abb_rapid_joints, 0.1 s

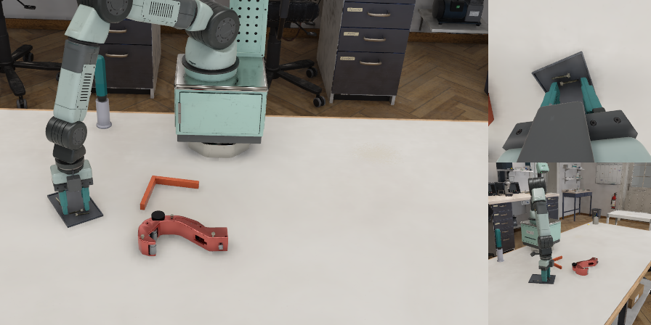R joints 49 61 7 97 -16 23 -50, 360 -370 20, 0 0 -100, 33 -94 -1, 43. Camera 1730 -39 1091, -83 6 -56, 4 100 5
MoveAbsJ [48.6,60.7,7.2,96.9,-15.9,23.4,-50.0], vmax, fine, tool0;
g_MoveTo 43.3;

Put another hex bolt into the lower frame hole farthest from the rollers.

MoveAbsJ [48.5,61.1,7.1,96.8,-16.0,23.2,-50.0], vmax, fine, tool0;
